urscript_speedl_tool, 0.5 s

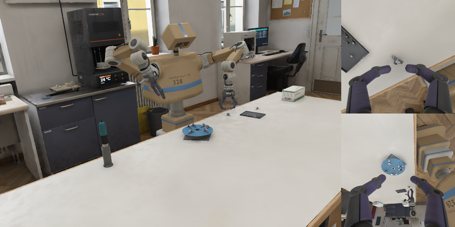R -79 367 1474, 39 90 20, -42 -1 91, 56, tips 0 -36 146, 0 36 146. L 362 599 1854, -3 100 -5, -98 -4 -21, 29, tips 0 23 130, 0 -22 130. Base. Camera 643, -2 31 95, 100 7 0

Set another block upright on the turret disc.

speedl(in_tool([0.000, 0.000, 0.000, 0.00, 0.00, 0.00]), a=5) # right
rq_move(141) # right
set_thumb([0.000, 0.000, 0.000]) # right
set_index([0.000, 0.000, 0.000]) # right
speedl(in_tool([0.000, 0.001, 0.005, 0.04, -0.08, 0.91]), a=5) # left
rq_move(196) # left
set_thumb([0.000, 0.000, 0.000]) # left
set_index([0.000, 0.000, 0.000]) # left
set_base([0.000, 0.000, 0.000])
